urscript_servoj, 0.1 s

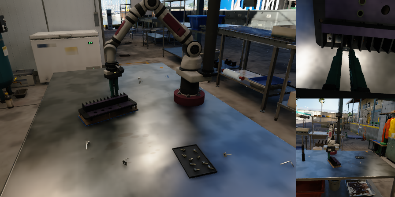R joints 8 38 103 -13 45 54, 405 -62 66, 0 -2 -100, 96 30 0, 13. Camera 518 965 480, -25 -88 -40, -96 29 -2
servoj([0.1403, 0.6647, 1.7964, -0.2344, 0.7826, 0.9502])
rq_move(214)

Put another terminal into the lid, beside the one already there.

servoj([0.1379, 0.6670, 1.7961, -0.2336, 0.7804, 0.9534])
rq_move(223)
